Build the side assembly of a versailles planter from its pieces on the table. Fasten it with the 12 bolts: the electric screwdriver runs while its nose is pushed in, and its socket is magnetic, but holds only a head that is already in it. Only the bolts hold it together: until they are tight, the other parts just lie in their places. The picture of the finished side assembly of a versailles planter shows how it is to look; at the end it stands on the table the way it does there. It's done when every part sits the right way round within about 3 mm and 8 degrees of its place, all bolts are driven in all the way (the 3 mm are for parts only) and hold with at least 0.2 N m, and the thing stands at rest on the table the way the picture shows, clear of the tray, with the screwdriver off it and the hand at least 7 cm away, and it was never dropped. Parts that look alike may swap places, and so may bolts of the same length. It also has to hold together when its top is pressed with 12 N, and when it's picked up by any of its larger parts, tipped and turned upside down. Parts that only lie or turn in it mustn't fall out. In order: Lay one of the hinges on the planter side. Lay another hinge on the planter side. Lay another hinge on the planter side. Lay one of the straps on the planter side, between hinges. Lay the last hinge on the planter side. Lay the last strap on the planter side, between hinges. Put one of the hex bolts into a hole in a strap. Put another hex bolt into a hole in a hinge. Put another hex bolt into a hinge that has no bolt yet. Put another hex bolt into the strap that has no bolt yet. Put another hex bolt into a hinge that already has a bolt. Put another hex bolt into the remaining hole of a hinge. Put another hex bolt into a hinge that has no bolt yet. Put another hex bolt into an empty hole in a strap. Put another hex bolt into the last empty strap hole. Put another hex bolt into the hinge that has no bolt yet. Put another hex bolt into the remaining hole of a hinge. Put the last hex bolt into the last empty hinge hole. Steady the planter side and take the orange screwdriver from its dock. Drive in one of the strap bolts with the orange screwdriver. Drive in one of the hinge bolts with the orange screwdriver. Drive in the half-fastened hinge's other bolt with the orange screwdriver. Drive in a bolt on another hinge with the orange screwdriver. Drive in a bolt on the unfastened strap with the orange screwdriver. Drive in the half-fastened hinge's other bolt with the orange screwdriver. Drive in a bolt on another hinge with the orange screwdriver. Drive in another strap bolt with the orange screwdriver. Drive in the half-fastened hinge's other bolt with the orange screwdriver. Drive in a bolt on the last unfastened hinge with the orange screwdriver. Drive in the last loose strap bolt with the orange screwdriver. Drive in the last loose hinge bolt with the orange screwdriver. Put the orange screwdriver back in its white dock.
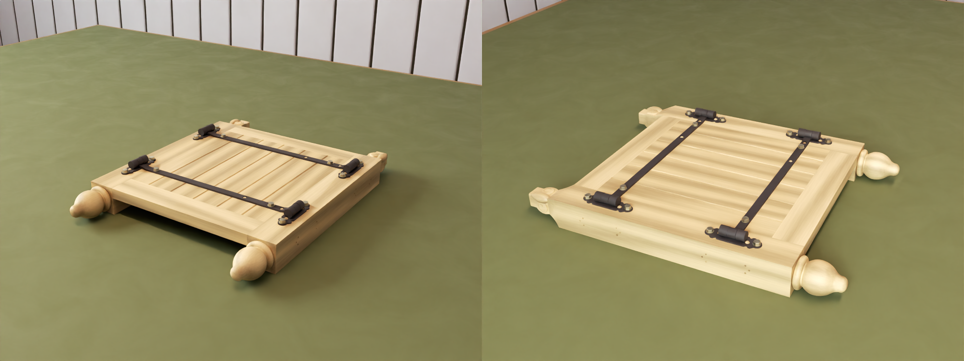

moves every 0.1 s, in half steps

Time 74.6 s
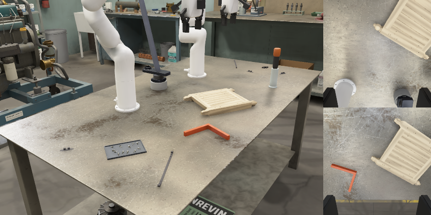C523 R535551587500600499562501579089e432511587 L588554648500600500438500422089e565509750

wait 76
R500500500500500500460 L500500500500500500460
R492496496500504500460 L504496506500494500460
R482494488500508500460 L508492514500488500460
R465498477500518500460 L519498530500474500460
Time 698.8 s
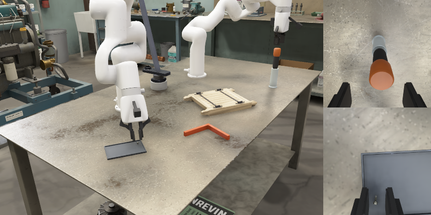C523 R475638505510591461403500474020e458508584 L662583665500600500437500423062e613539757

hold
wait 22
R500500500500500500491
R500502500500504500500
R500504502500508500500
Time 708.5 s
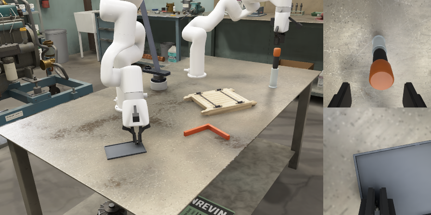C523 R475642505505592460401500487006e467510581 L662583665500600500437500423062e613539757

R498482498500520500500
R496488500500538500500
R494492500500552500500
R494494498498562500500
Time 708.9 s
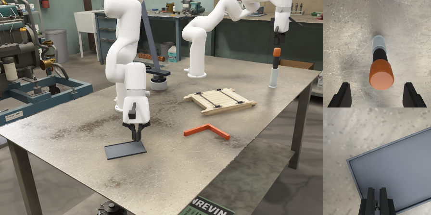C523 R474639505496592460401501511006e471509588 L662583665500600500437500423062e613539756

R494496496498566502500
R494498498500566502500
R494498498500564502500
R494500500500562502500
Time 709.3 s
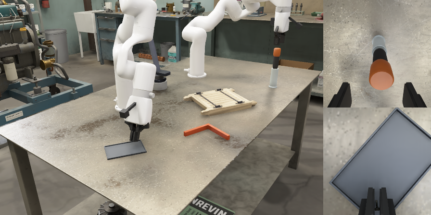C523 R472639505478591466417501556006e483512594 L662583665500600500437500423062e613539757

R498502500500550502500
R498504500502538500500
R498506500502528500500
R498504500500520500500
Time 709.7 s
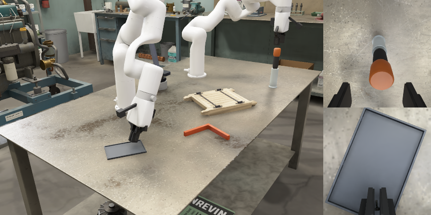C523 R472639505469591474436500577006e490515595 L662583665500600500437500423062e612539757

R500508500500512500500
R500510500500506500500
R500510500
R500508500
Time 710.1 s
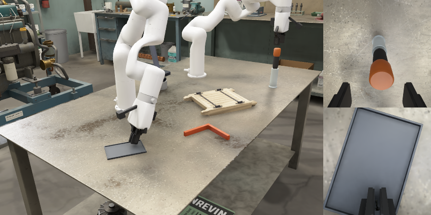C523 R472641505467591477442500582006e492517594 L662583665500600500437500423062e613539757

R500506500
R500504500500500500515
R500502500500500500506
hold
